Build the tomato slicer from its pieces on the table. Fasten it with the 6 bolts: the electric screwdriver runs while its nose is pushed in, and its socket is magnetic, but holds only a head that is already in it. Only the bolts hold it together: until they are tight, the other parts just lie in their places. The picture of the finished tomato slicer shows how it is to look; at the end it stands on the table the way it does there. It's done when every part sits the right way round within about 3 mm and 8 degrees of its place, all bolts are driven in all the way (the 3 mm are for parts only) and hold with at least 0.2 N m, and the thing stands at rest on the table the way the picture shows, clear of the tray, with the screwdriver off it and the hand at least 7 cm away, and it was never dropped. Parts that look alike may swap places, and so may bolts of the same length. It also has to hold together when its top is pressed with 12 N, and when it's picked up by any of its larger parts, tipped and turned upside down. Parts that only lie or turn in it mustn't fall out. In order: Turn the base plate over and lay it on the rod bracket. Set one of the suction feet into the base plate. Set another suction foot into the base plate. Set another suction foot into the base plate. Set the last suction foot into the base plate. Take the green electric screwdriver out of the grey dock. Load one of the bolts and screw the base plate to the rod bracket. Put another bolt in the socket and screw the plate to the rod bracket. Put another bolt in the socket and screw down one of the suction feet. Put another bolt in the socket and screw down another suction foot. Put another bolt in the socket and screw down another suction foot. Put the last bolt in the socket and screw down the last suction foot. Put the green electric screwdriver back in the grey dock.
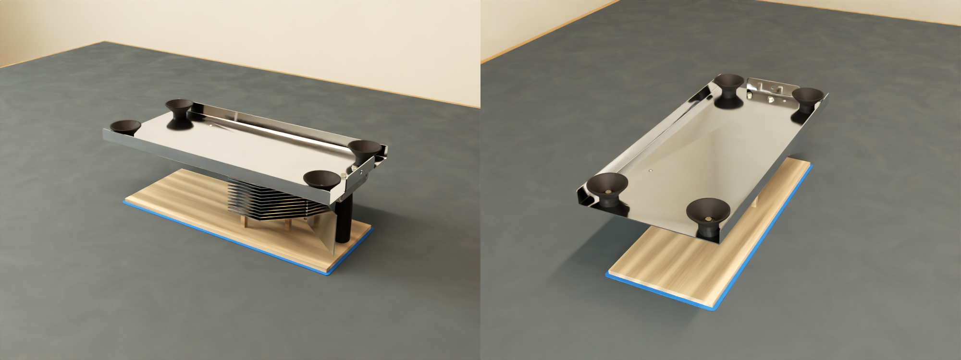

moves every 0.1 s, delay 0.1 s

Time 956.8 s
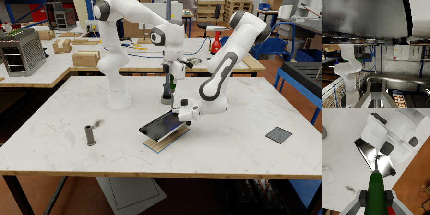C530 R516610513499600500536501407031e430533593 L516653513404522519481500402000e617548552

hold
hold
hold
hold
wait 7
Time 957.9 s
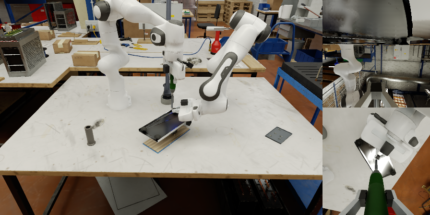C530 R516610513499600500536501407031e430533593 L516653513404522519481500402000e617548552

hold
hold
hold
hold
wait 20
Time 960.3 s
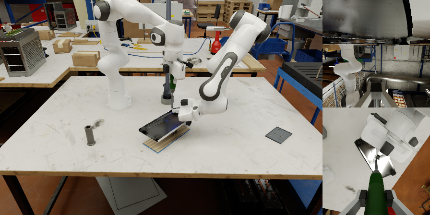C530 R516610513499600500536501407031e430533593 L516653513404522519481500402000e617548552

hold
hold
hold
hold
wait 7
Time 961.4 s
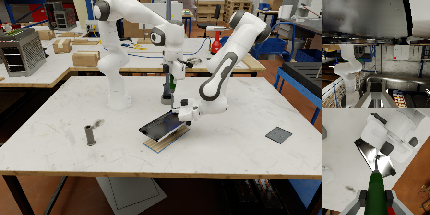C530 R516610513499600500536501407031e430533593 L516653513404522519481500402000e617548552

hold
L500500500500500500514
L500500500500500500510
hold
hold
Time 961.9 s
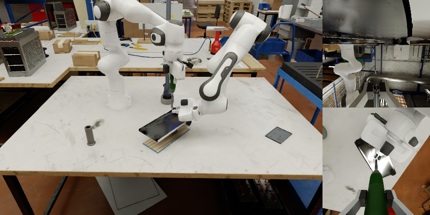C530 R516610513499600500536501407031e430533593 L516653513404522519481500402009e617548552

R500499500
R500495500 L505499499
R501490501 L512498497
R505493505 L523496495
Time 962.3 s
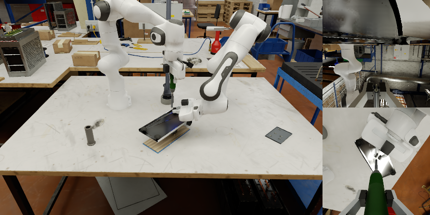C530 R516609513499600500536501407031e429533593 L517653513404522519481500402010e618548553

R509502510500501500500 L532494494500500499500
R516513519 L541496494499500497500
R521521525500502500500 L547501495498500494500
R524527529 L550507497498501490500
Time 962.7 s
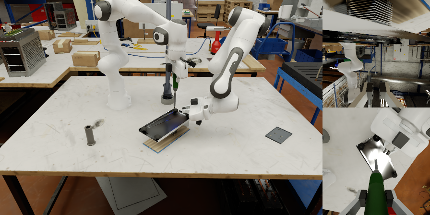C530 R521611519499600500534501406031e430533593 L532651511405525518481499402010e618543560

R525527529500502499500 L550511499498501488500
R523525526 L550513500497500487500
R519523521500501499500 L550513499497500487500
R511519513 L551513498497501486500
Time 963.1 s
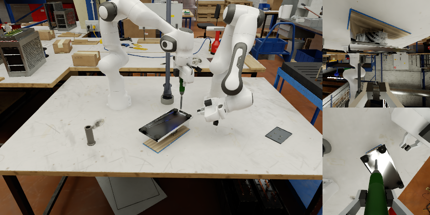C530 R531622530500600500532500405031e435533593 L553656510411542517481499402010e613538570

R504515507 L552514497497501486500
R500508502 L552514497497501486500
R500503500 L551514498497500486500
L551513499497500486500
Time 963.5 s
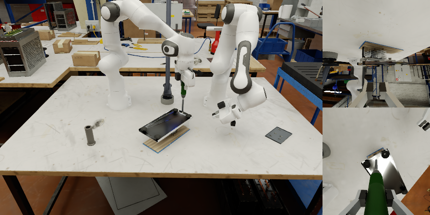C530 R533628533500600500531500405031e438534593 L575661509421559515480498402010e611536573

L552514500497501486500
L552514499497501485500
L551514499497501485500
L551513498497501486500
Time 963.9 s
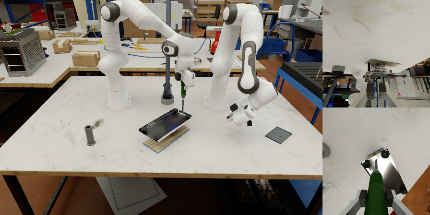C530 R533628533500600500531500405031e438534593 L594666509432572513479498402010e613536575

L552513498497500486500e515502501
L553513498496500485500
L553514498496501485500
L552515497497501486500
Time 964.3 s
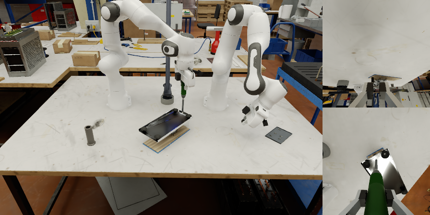C530 R533628533500600500531500405031e438534593 L619673508450586509478498403010e619537575

L551515497497500486500
L550514497497500485500
L550512498497500485500
L551512499497501486500
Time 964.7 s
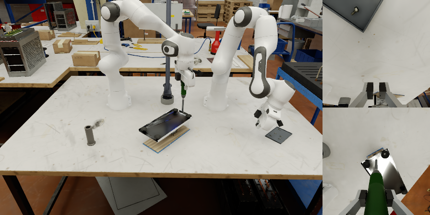C530 R533628533500600500531500405031e438534593 L641678507468595506477498403010e626540573

L552511500497501486500
L552512500497500485500
L552512499496500485500e518511493
L548512498497501487500
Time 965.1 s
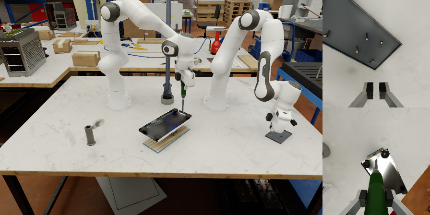C530 R533628533500600500531500405031e438534593 L663683507488599502476499403010e633543571

L542511498497501488500
L532508498498500490500
L522505499498500493500
L512503499
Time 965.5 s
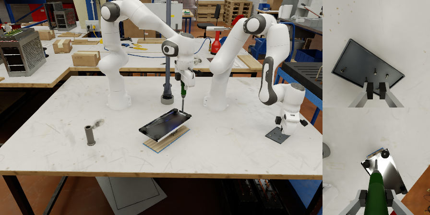C530 R533628533500600500531500405031e438534593 L679687507502600499475500403010e639548567

hold
hold
hold
hold
hold
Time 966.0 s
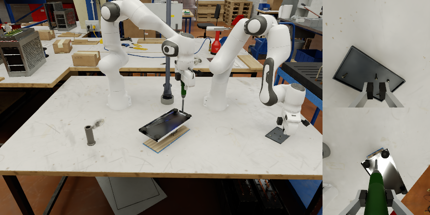C530 R533628533500600500531500405031e438534593 L681688506504600498475499403010e640548566

hold
hold
hold
hold
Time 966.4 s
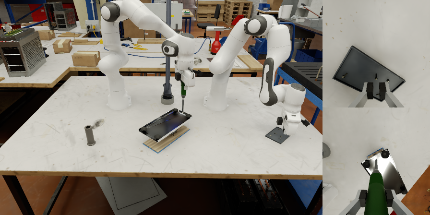C530 R533628533500600500531500405031e438534593 L681688506504600498475499403010e640548566

hold
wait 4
R500500500
R500502500
R500504500
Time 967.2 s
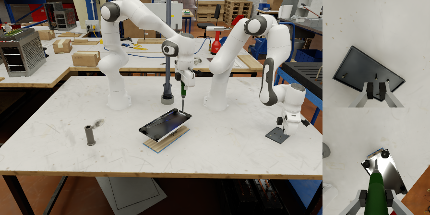C530 R533628533500600500531500405031e438534593 L681688506504600498475499403010e640548566

R500505500
R500505500
R500503500
R500502500
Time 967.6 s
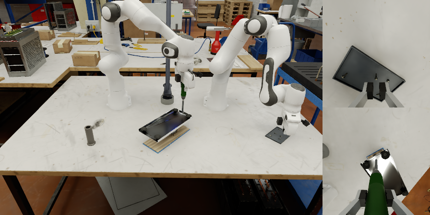C530 R533631533500600500531500405031e439534592 L681688506504600498475499403010e640548566

R500501501
R500501501
hold
R500500500
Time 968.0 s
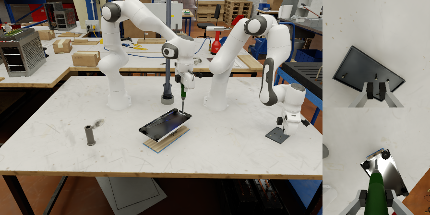C530 R533631533500600500531500405031e439534592 L681688506504600498475499403010e640548566

R500501500
hold
R499500500
R499501500
R500501499
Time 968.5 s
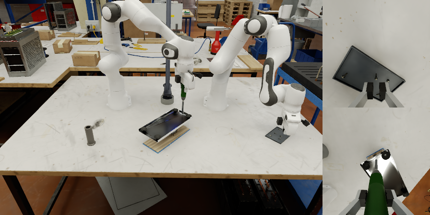C530 R533632533500600500531500405031e439534592 L681688506504600498475499403010e640548566

R500501499
R500501500
hold
R500501500
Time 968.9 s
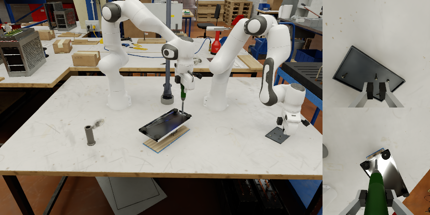C530 R533633533500600500531500405031e440534592 L681688506504600498475499403010e640548566

R500501500
R500502500
R500502500
R500499500
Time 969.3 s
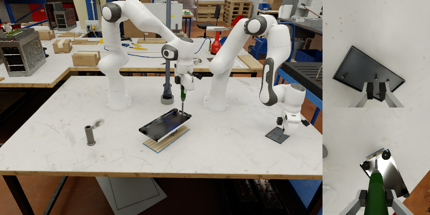C530 R533633533500600500531500405031e440534592 L681688506504600498475499403010e640548566

hold
hold
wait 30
R500501500
R500504500
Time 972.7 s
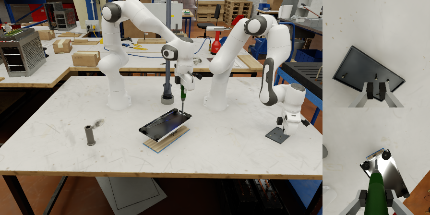C530 R533633533500600500531500405031e440534592 L681688506504600498475499403010e640548566

R500507500
R500507500
hold
R500505501
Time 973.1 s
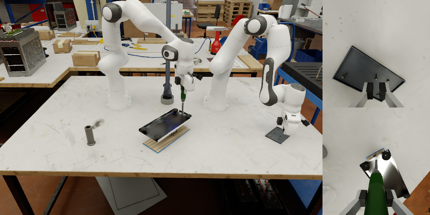C530 R533634533500600501531501405031e440534591 L681688506504600498475499403010e640548566

R500506501
hold
hold
R499506500
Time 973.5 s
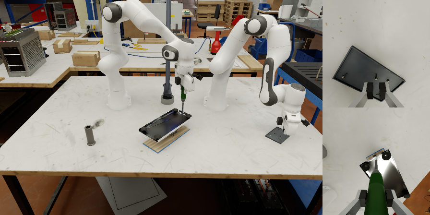C530 R533634533500600500531500405031e441535591 L681688506504600498475499403010e640548566

hold
hold
R500506500
hold
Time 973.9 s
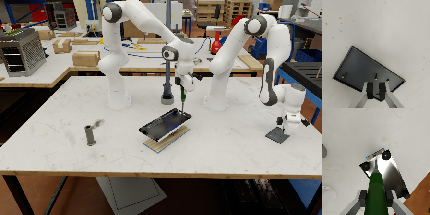C530 R533635533500600501531500405031e441535591 L681688506504600498475499403010e640548566

hold
hold
hold
R499505501
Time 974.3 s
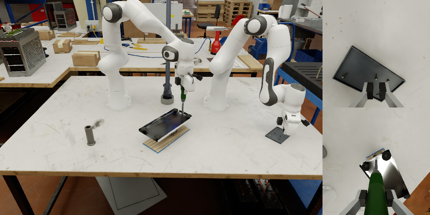C530 R533635533500600501531501405031e441535591 L681688506504600498475499403010e640548566

hold
hold
R500506500
hold
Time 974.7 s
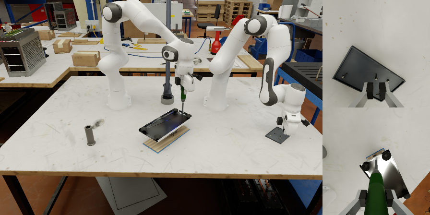C530 R533635533500600500531500405031e441535591 L681688506504600498475499403010e640548566

hold
hold
R499506501 L500504500500501500500
L500510500500502500500
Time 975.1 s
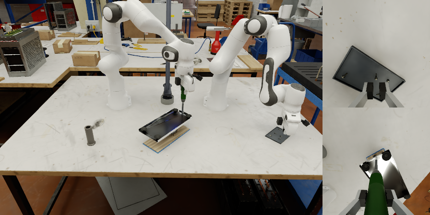C530 R533635533500600501531501405031e441535591 L681688506504600498474499403010e640548566

L500514501
R500506500 L500513500500501500500
L500510500
L500507500
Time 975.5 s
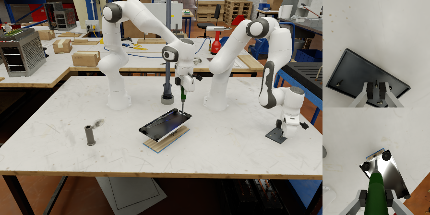C530 R533635533500600500531501405031e441535591 L681693506504600498472500404010e642551564

L500505500
R499506501 L500503500
L500502500
L500502500
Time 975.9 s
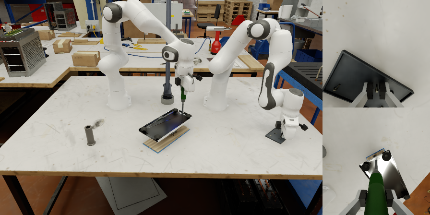C530 R533636533500600500532500405031e441535591 L681695507504600498472499404010e643553562

R499506500500501500500 L500502500
L500502500
hold
hold
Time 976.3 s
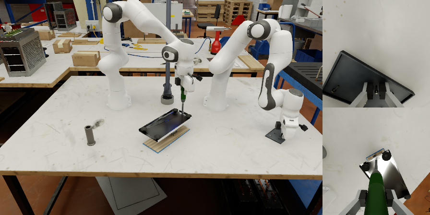C530 R533636533500600500531500405031e441535591 L681696506504600498472499404010e643553562

L500500500500500500490
hold
hold
hold
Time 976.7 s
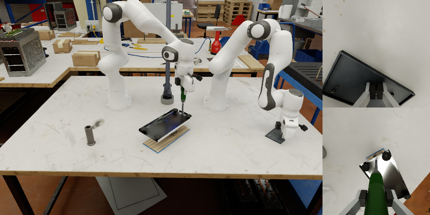C530 R533636533500600500531500405031e441535591 L681696506504600498472499404002e643553562

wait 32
R499505500
R499501500 L500494500
R500494500 L500487500
R500489500 L495477500500500501500
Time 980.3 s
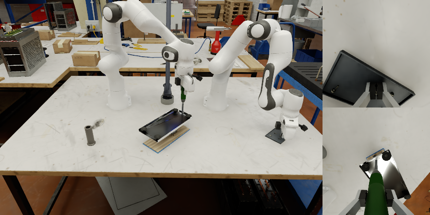C530 R533635533500600501531500405031e441535591 L681695507504600498472500404002e643553562

R499483499 L486472500501500504500
R496474494500497500500 L473469501502500507500
R490468489500493500500 L461471502503499510500
R484464481500489500500 L455474501503499512500
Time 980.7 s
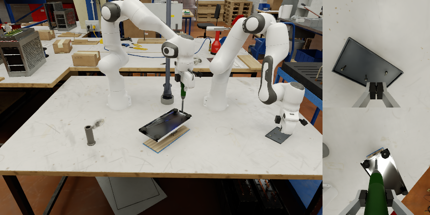C530 R532628532500600500533500406031e438534592 L675684507499600499473499404002e636545569

R479462475500486500500 L453478501503500513500
R476463471500484500500 L452480501503500513500
R476463469500484500500 L451479501503499513500
R478467472500485500500 L450479501503499514500
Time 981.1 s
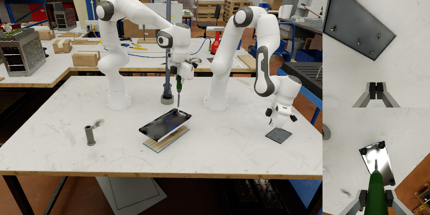C530 R524613523500600500551500414031e431533594 L655674507483598503474498403002e625538575

R481473476500487501500 L450480500503500514500
R488487486500492501500 L450482500503500514500
R495501495 L450484500503499514500
R500506500 L449486500503499514500
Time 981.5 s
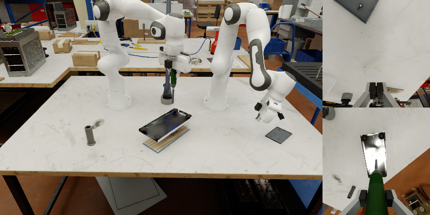C530 R516602513500600501567500425031e429532594 L634666508465593506475497403002e613535579

L448487501504500514500
L448487501504500515500
R500499500 L448486500503500515500
L448486500503499514500
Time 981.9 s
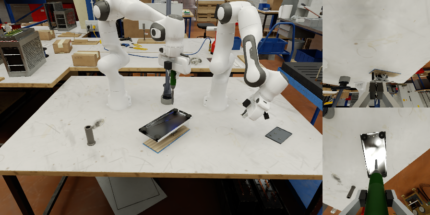C530 R516604513500600501567501425031e429532594 L613660508447584510477497403002e605533582

L448487501503499514500
L448489501503500515500
L448490501503500515500
L448492501504499514500
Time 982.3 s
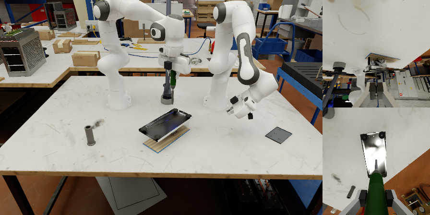C530 R516604513500600501566501425031e429532594 L591655509432572513478497402002e601533583

L447493501504499514500
R500499500500499500500 L446494501504500515500
L447495500503500515500
L448496501503499514500
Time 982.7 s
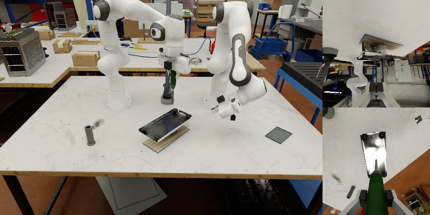C530 R516604513500600500567501426031e429532594 L568652509419556516479498402002e601534581

L449496501503499514500
L450499501504499514500e517508475
R500500500 L450502501504499514500
L450504502503499513500
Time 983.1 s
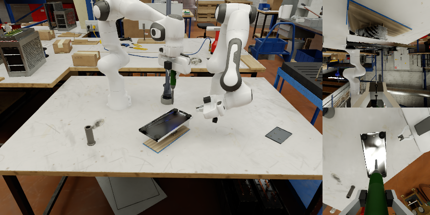C530 R516604513500600500567500426031e429532594 L549650510410540518480499402002e605536572

L450506504502500511500
L453505505502499507500
L458503505e501511481
L469501505
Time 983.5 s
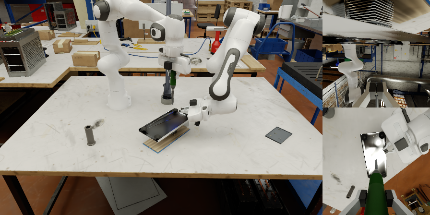C530 R516604513500600500567501426031e429532594 L526652511404522519481500402002e611543559

L480501504500500500500
L490501502
hold
L499500500
